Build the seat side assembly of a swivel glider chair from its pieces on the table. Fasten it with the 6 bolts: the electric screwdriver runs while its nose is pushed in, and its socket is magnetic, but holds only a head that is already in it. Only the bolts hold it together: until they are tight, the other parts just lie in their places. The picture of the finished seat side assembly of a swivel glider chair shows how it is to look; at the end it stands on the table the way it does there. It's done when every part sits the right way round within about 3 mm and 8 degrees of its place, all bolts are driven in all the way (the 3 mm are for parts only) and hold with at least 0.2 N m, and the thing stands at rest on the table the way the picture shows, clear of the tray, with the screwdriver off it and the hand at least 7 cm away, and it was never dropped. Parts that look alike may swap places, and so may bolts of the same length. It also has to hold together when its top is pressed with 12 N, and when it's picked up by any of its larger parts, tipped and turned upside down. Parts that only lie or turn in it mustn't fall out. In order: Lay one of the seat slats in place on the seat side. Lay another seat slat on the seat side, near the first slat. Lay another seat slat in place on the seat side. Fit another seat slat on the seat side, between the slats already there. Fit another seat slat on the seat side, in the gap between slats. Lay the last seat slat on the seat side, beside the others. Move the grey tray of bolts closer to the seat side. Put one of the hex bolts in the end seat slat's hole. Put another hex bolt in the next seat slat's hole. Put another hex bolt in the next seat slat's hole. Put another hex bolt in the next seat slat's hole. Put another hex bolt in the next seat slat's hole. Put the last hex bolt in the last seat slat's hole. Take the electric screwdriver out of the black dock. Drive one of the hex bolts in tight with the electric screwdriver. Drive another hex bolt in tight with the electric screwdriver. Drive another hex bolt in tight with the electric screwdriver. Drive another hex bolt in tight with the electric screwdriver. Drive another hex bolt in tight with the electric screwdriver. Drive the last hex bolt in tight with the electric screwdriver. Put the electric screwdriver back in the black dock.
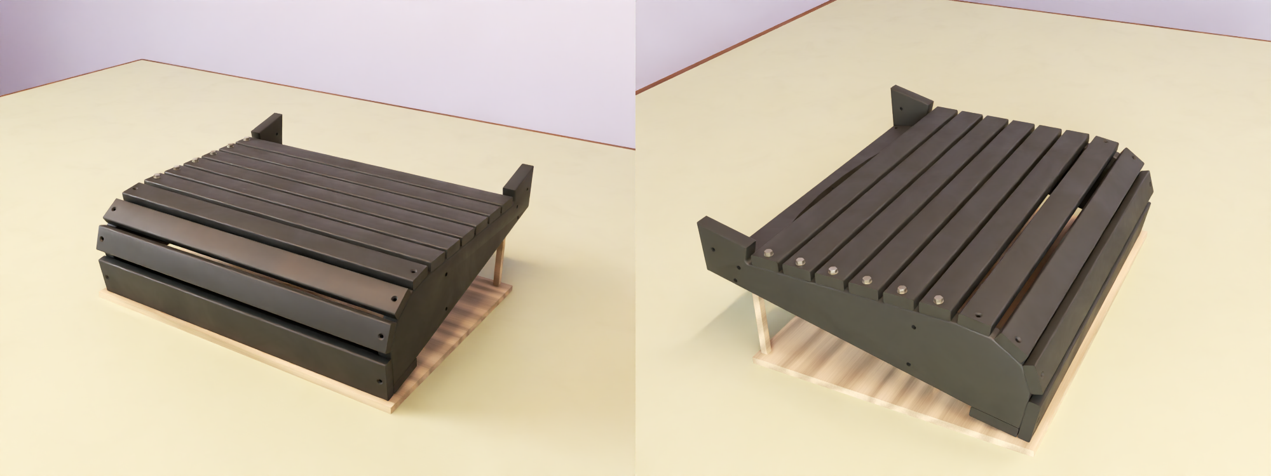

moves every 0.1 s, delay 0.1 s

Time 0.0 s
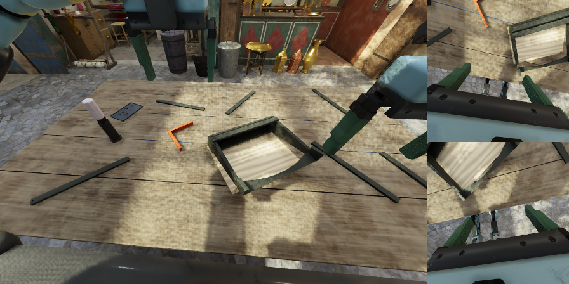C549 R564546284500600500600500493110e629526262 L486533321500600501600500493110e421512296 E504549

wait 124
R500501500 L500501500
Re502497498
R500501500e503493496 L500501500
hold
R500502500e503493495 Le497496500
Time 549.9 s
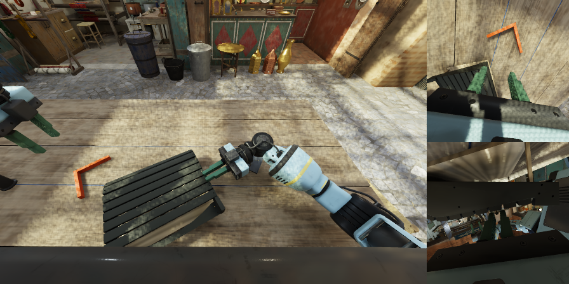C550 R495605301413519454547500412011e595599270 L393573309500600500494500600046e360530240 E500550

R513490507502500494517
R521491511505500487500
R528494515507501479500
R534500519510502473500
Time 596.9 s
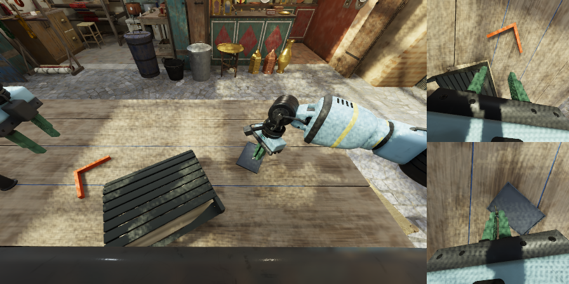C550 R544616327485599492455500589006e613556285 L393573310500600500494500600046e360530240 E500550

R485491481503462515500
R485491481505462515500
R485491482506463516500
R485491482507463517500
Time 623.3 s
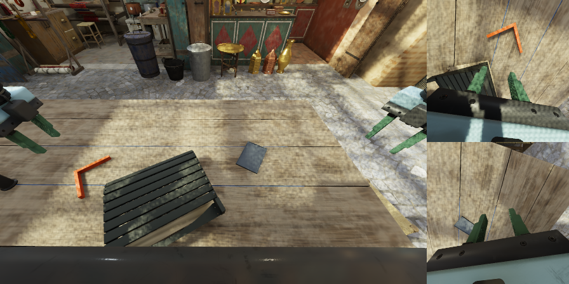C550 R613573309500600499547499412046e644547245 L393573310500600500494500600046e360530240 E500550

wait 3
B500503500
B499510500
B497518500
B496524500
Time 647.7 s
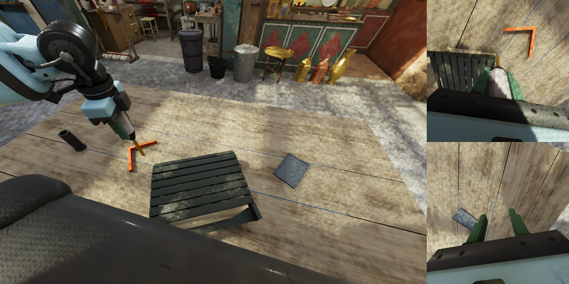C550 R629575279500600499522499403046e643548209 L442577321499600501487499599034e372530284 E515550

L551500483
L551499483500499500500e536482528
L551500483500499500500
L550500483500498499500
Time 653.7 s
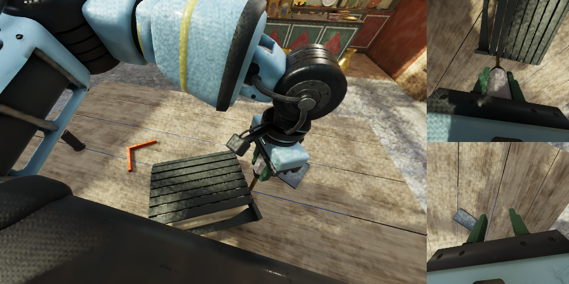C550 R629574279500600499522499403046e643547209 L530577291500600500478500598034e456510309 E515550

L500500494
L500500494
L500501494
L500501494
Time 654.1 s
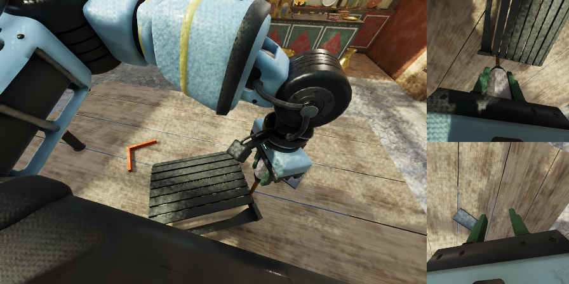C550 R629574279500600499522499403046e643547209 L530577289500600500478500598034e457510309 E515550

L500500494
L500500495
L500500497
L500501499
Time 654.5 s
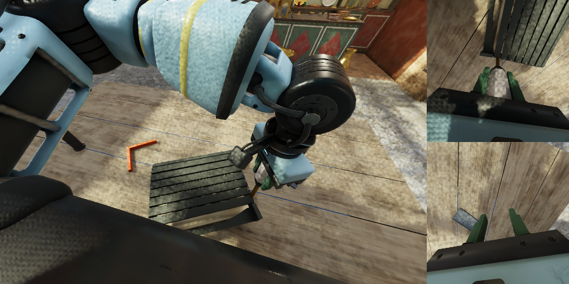C550 R629574279500600499522499403046e643547209 L530578287500600500478500598034e457510309 E515550

L500501500
L500501500
L500501500
L500502500
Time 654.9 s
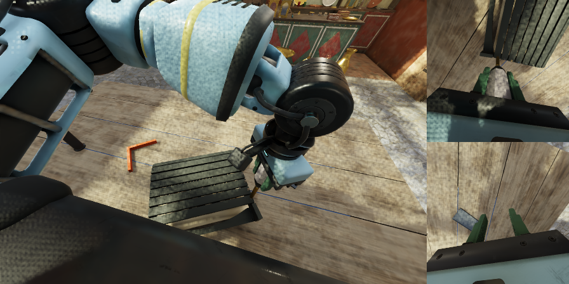C550 R629574279500600499522499403046e643547209 L530579287500600500478500598034e458510309 E515550

L500502500
L500502499
L500499500
hold
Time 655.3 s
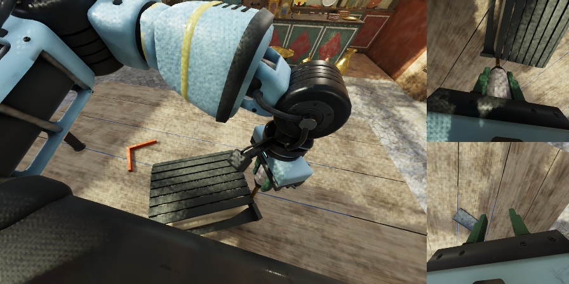C550 R629574279500600499522499403046e643547209 L530579286500600500478500598034e458511309 E515550

hold
hold
hold
hold
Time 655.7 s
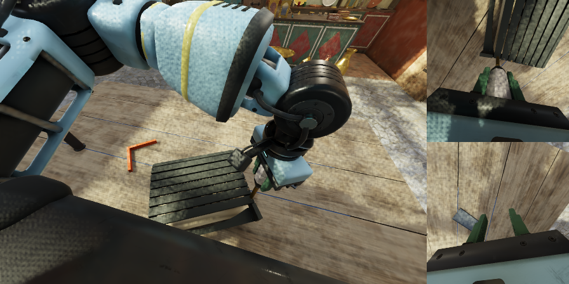C550 R629574279500600499522499403046e643547209 L530579287500600500478500598034e458511309 E515550

hold
L500499499500499500500
L499499498500492499500
L498500498500485499500
L498500499500482500500
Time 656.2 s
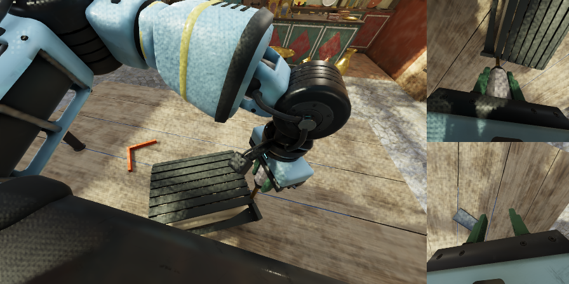C550 R629574279500600499522499403046e643547209 L530579286501600500471500596034e458510309 E515550

L499500501500482501500
L501500502500482500500
L501500502500481500500
L502500501500481500500
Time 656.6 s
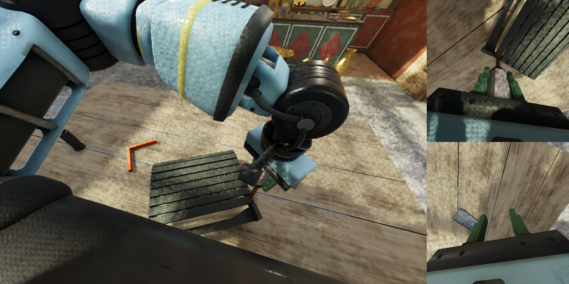C550 R629574279500600499522499403046e643547209 L530579286500600500446500584034e457509308 E515550

L502500501500484500500
L502500500501497500500
L502500499501511500500
L502500499500518500500
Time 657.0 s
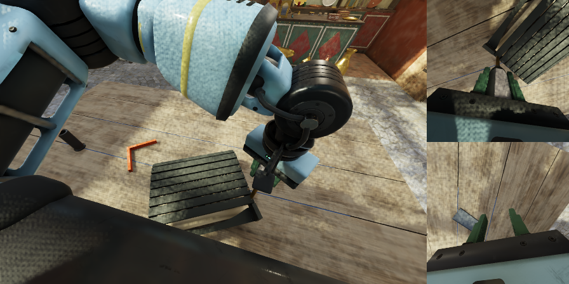C550 R629574279500600499522499403046e643547209 L531579286500600500436500577034e458507308 E515550

L501500499500519500500
L499500498500519500500
L498500498500519500500e498502502
L498500500499518500500
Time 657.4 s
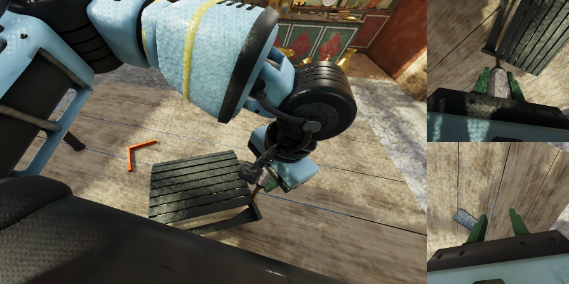C551 R629574279500600499522499403046e643548209 L531579286500600501460499591034e459510308 E515550

L499501501500517500500
L499501500500511500500
L499502500
hold
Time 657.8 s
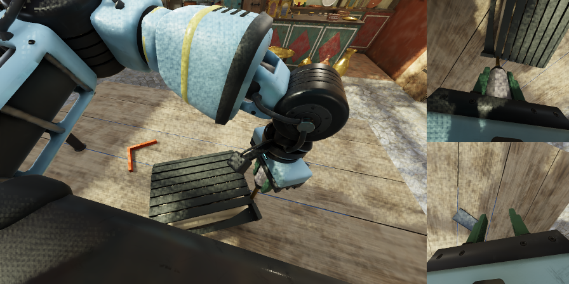C550 R629575279500600499522499403046e643548209 L531580286500600500479500598034e458512310 E515550

hold
L500501500
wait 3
L499501500500503500500
L498500500500511500500
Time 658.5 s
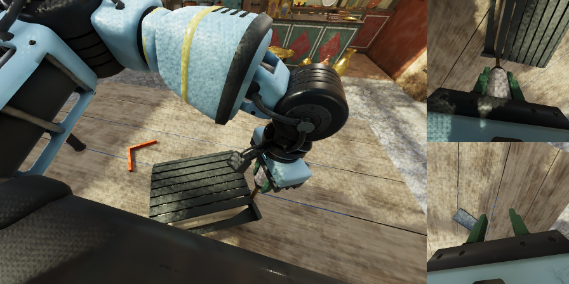C550 R629575279500600499522499403046e643548209 L531580286500600500479500598034e458512310 E515550

L498500500500516501500
L499500499500518501500
L499500498500519501500
L500500498500519501500
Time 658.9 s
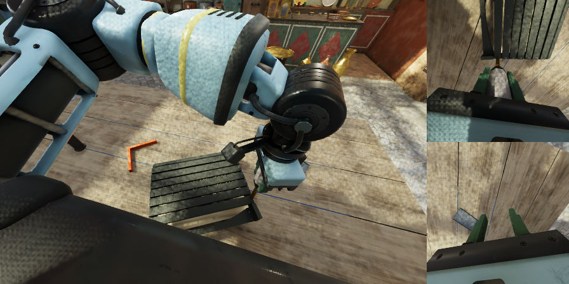C550 R629575279500600499522499403046e643548209 L530580286501600500503500600034e457513310 E515550

L501500498500518500500
L502500499499518500500
L502500500499512501500
L502500501499497501500e502497498
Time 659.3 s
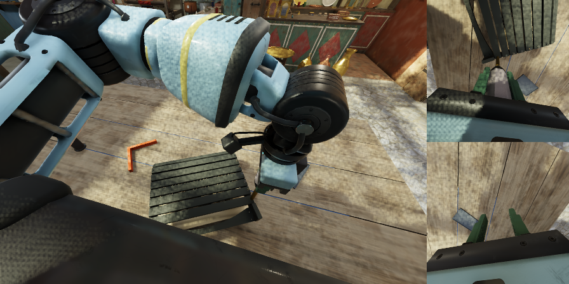C550 R629575279500600499522499403046e643548209 L531580286500600501529499596034e458515311 E515550

L501500501500485500500
L500499502500481499500
L500499502500481499500
L499499502500481500500
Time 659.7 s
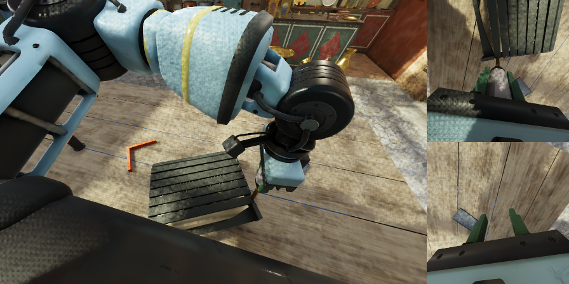C550 R629574279500600499522499403046e643547209 L531579286500600500510500600034e458513310 E515550

L499499500501481500500
L499500500501482500500
L499500499500485500500
hold
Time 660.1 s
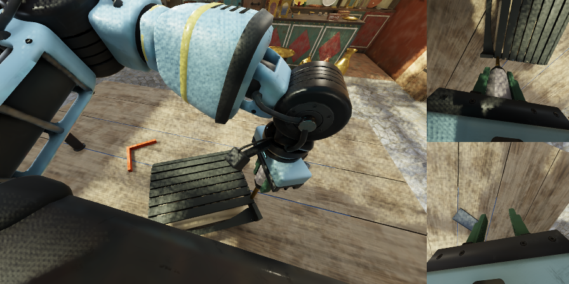C550 R629574279500600499522499403046e643547209 L530579286500600500483500598034e458511309 E515550

hold
L500500500
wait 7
L500501500
L500502499
hold
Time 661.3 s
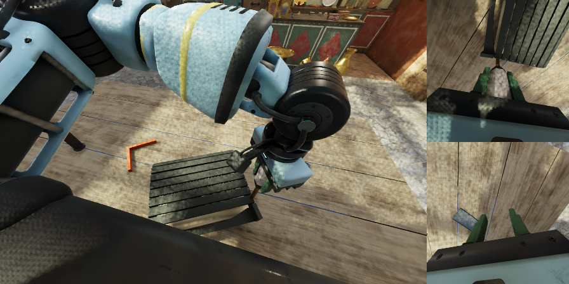C550 R629574279500600499522499403046e643547209 L530579286500600500479500598034e458511309 E515550

L500502498
L500502499
L499502500
L499501502
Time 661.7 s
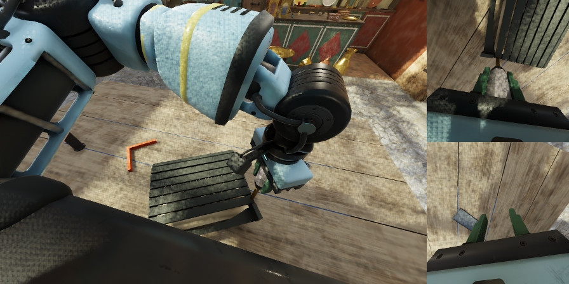C550 R629574279500600499522499403046e643547209 L530580286500600501479500598034e458511309 E515550

L499501502
L499502501
L500503500
L500504500
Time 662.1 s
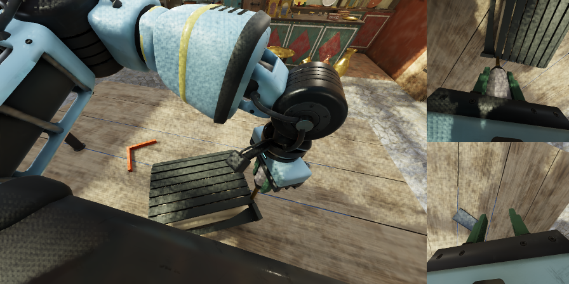C550 R629574279500600499522499403046e643547209 L530580286501600500479501598034e457512310 E515550

L500505500
L500505500
hold
L499504500
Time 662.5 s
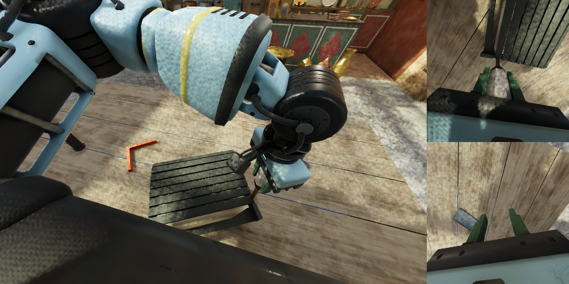C550 R629574279500600499522499403046e643547209 L531580286501600500479500598034e458512310 E515550

hold
hold
L500504500500500501500
hold
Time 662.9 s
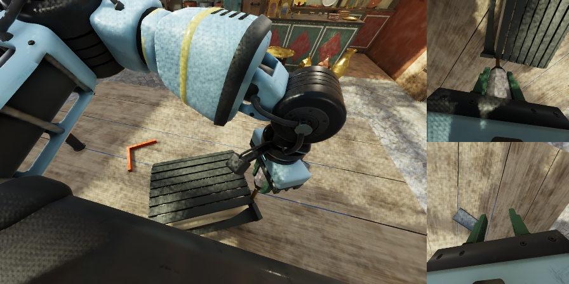C550 R629574279500600499522499403046e643547209 L530580286501600500479500598034e458512310 E515550

hold
L499504501
hold
hold
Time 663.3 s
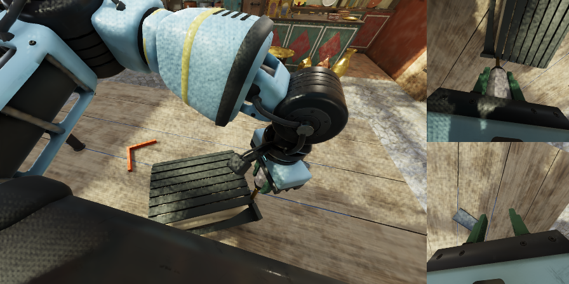C550 R629574279500600499522499403046e643547209 L531581286500600500479500598034e458512310 E515550

hold
hold
L499504500
hold
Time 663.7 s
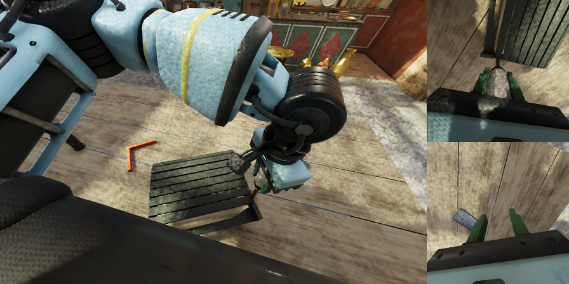C550 R629574279500600499522499403046e643547209 L531581286500600500479500598034e458512310 E515550

hold
hold
L500504500
hold
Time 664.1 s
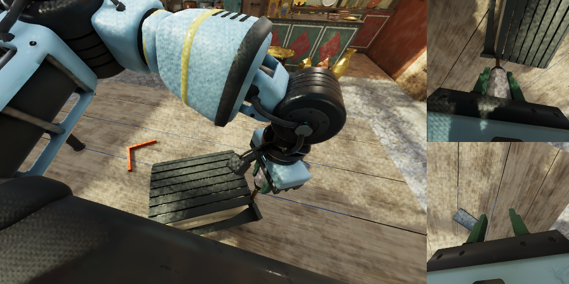C550 R629574279500600499522499403046e643547209 L530581286501600500479500598034e458512310 E515550

L499504501
L499504501
hold
hold
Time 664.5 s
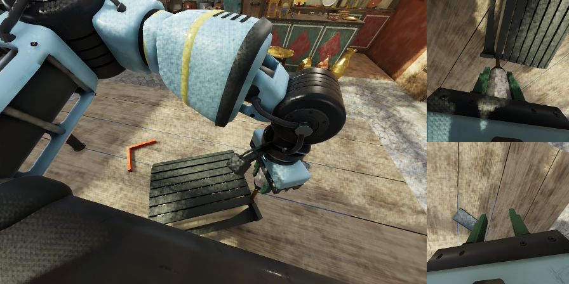C550 R629574279500600499522499403046e643547209 L531581286500600500479500598034e458512310 E515550

L500504500
hold
L499504500
L499504501
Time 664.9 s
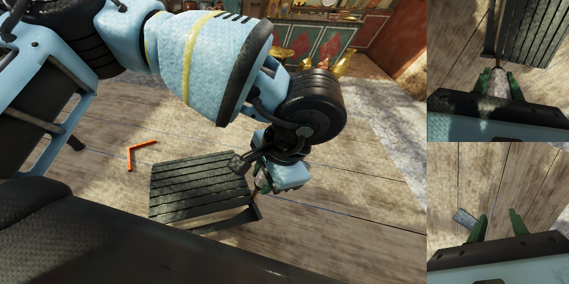C550 R629574279500600499522499403046e643547209 L531581286500600500479500598034e458512310 E515550

hold
hold
L499504500
hold
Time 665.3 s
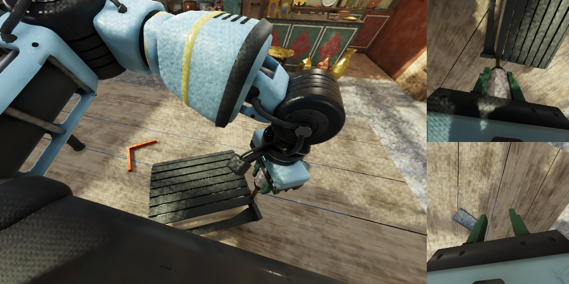C550 R629574279500600499522499403046e643547209 L531581286500600500479500598034e458512310 E515550

hold
L499504501
hold
hold
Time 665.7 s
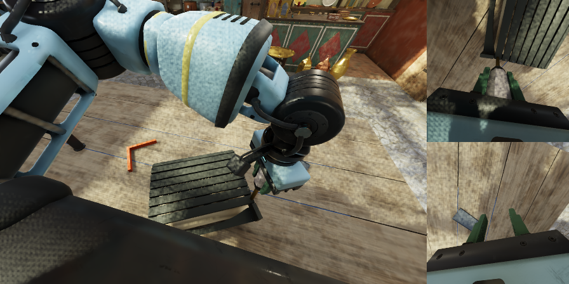C550 R629574279500600499522499403046e643547209 L531581286500600500479500598034e458512310 E515550

hold
L499504500
hold
hold
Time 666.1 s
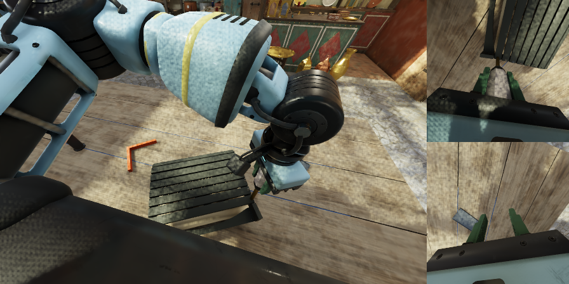C550 R629574279500600499522499403046e643547209 L531582286500600500479500598034e458512310 E515550

L499504501
hold
hold
L499505500
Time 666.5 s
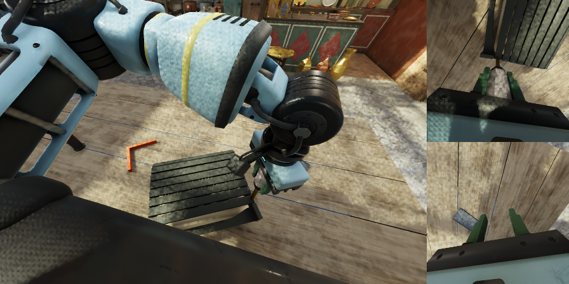C550 R629574279500600499522499403046e643547209 L531582286500600500479500598034e458513310 E515550

hold
hold
hold
hold
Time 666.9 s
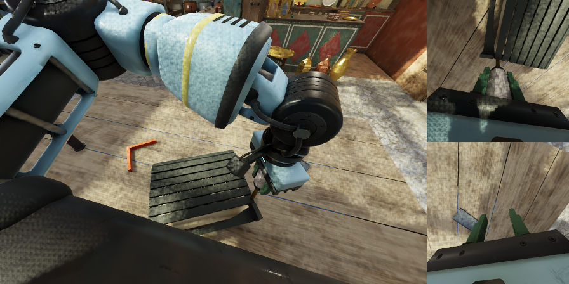C550 R629574279500600499522499403046e643547209 L531582286500600500479500598034e458513310 E515550

hold
hold
hold
hold
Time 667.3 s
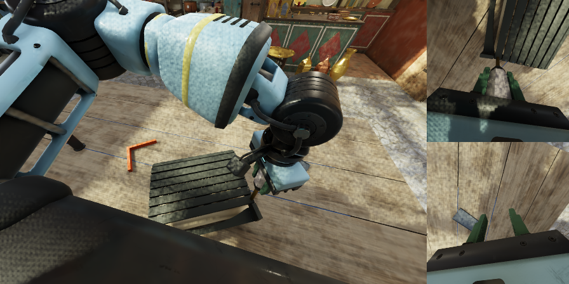C550 R629574279500600499522499403046e643547209 L531582286501600500479500598034e458513310 E515550

hold
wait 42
L499502501
L499498501
L499494501
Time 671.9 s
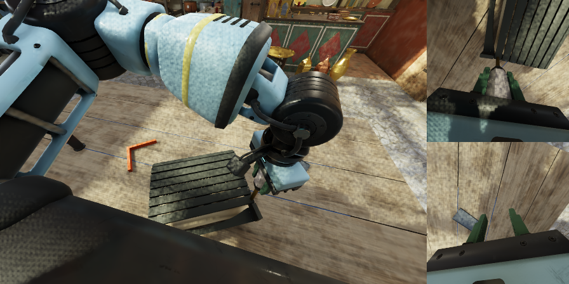C550 R629574279500600499522499403046e643547209 L531582286500600500479500598034e458513310 E515550

L499492501
L499489501
L499489501
L499493502
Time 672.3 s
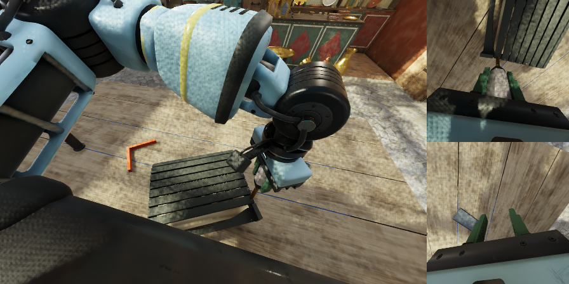C551 R629574279500600499522499403046e643547209 L530579286500600500479500598034e458511309 E515550

L500496503
L500498502
hold
hold
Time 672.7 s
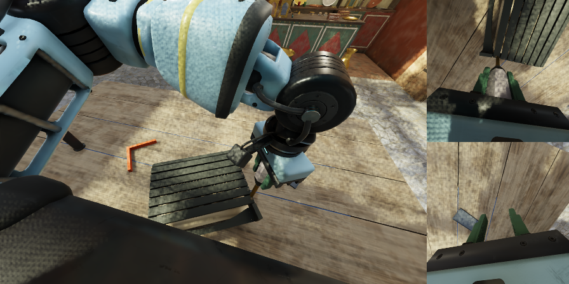C551 R629574279500600499522499403046e643547209 L530577287500600500479500598034e457511309 E515550

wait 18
L500499501
L499499504
L499500506
L499500506
